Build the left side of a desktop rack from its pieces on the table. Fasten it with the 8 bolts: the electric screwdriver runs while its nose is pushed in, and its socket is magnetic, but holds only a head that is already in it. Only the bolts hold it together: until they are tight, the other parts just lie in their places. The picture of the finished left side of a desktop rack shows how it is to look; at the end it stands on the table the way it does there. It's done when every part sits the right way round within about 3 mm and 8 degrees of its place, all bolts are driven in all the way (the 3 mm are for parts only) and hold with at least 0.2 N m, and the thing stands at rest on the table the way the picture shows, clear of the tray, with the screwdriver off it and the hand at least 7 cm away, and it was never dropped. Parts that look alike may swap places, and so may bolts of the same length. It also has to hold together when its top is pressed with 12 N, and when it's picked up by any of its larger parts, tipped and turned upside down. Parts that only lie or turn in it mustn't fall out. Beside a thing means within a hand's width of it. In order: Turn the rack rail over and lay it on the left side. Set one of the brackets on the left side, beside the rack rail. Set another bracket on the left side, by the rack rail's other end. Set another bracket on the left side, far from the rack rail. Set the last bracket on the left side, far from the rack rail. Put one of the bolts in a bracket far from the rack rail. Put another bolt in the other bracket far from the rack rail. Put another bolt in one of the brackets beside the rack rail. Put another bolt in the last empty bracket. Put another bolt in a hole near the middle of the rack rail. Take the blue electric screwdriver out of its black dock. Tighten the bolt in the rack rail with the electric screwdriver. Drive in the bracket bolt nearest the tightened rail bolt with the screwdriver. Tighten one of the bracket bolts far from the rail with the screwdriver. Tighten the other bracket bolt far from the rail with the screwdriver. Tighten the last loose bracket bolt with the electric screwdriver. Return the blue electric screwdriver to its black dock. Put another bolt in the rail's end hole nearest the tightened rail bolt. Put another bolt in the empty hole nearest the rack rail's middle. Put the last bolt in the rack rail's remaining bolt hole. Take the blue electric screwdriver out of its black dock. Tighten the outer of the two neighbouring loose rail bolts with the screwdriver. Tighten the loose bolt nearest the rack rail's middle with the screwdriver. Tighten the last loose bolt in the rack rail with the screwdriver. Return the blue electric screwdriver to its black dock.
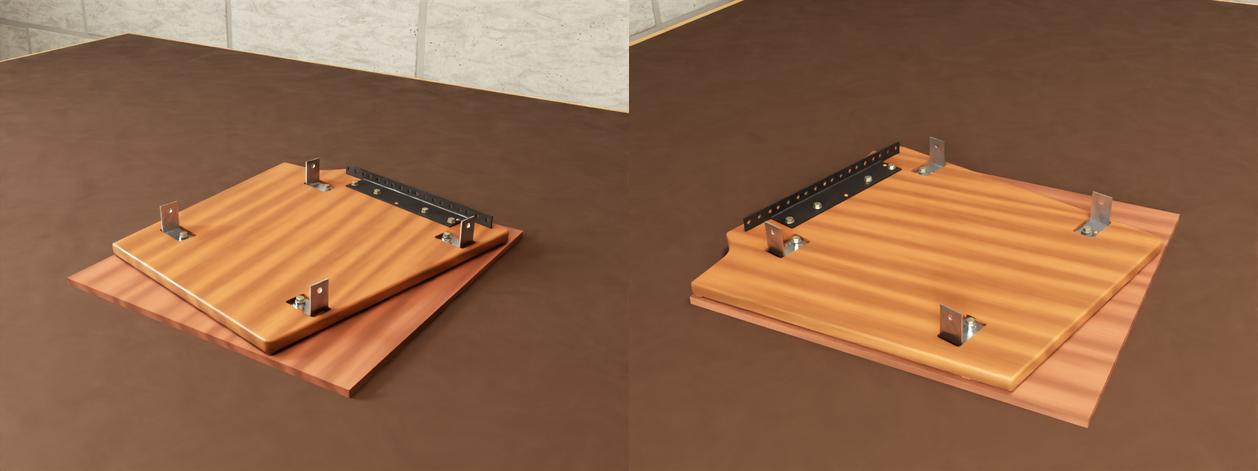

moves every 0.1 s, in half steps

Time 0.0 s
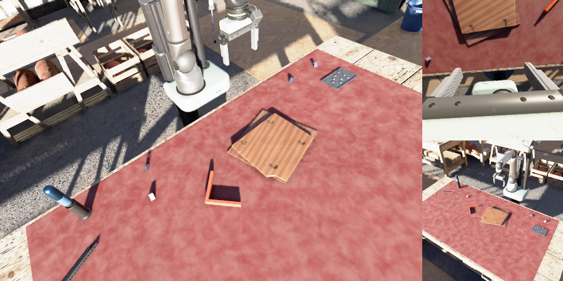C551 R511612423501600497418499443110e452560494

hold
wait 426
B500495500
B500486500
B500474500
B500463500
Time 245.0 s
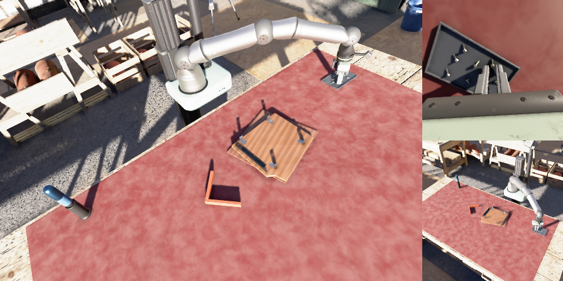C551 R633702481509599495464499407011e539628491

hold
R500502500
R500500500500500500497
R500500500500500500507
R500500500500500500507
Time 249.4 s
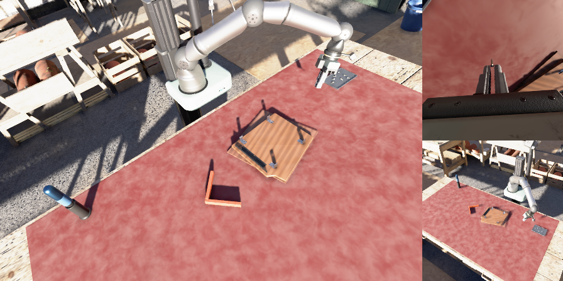C551 R596688459473593474506474404006e528605488

R423502451494480529500
R423500449496480531500
R421502449496482533500
R421502451496482533500
R423502451496482531500
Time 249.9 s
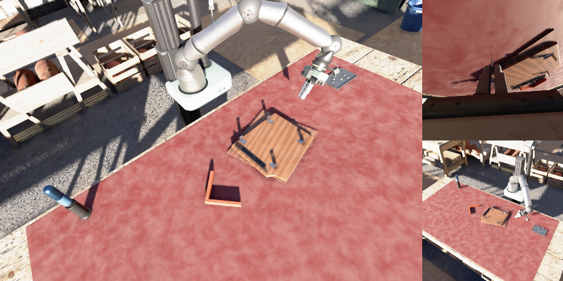C551 R574689446453580463532476408006e524600486

R421502451498484532500
R421500451500484532500
R422498453500486532500
R420498458500486532500
R422500455500486534500
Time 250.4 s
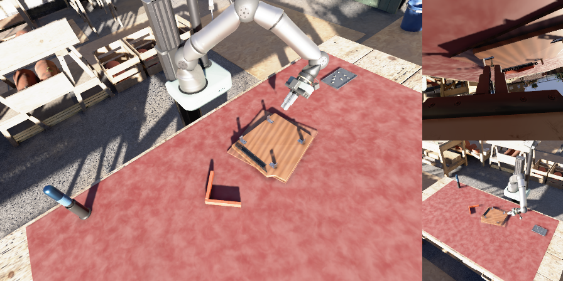C551 R551689433438563454551488415006e521597483

R430502456500488532500
R446514469501492526500
R464522482502496516500
R483522492501498508500
R496520497
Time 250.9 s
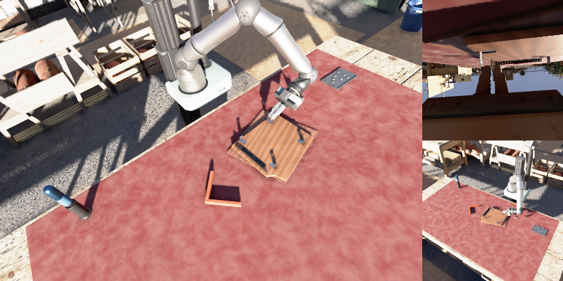C551 R538693425429550450558500418006e522600480

R502514500
R502508500
hold
hold
hold
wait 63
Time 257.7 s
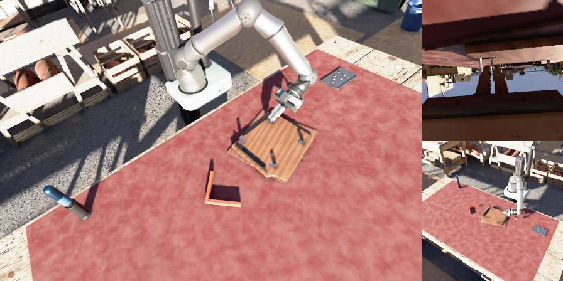C551 R538695425429550450558500418006e523601480

R502500500502498504500
hold
R502502500
R500502500
R500504500
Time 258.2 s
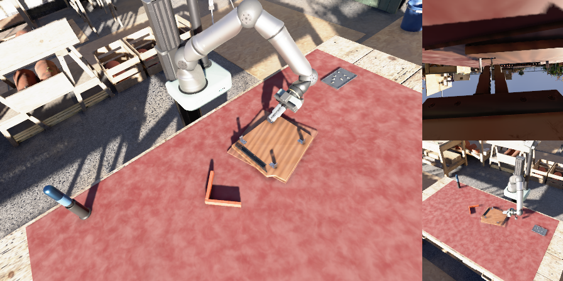C551 R539696425429549450559502419006e523602480

R498504500
R500504498
R500504498
hold
R498502500
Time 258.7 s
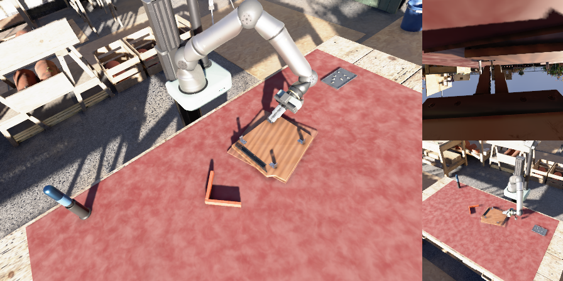C551 R538696425429549450559502419006e524602480

R498502502
R500502502
hold
hold
hold
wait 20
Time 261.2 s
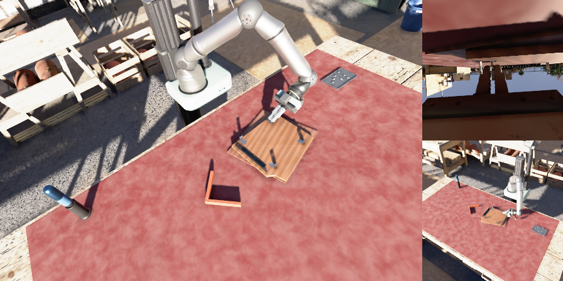C551 R538697425429549450559502419006e524602480

R500502500500500500514
R500502500500500500504
R500500500500500500497
hold
R500500500500500500497
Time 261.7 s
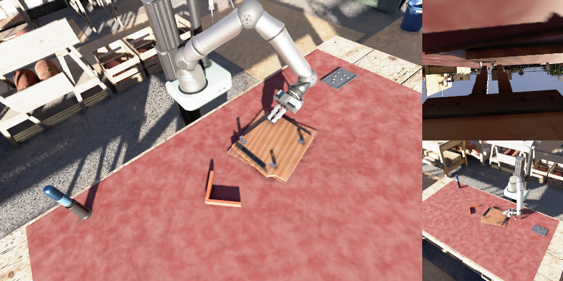C551 R538697425429549450559502419015e524603480

R500500500
hold
hold
hold
hold
R500500500500500500503
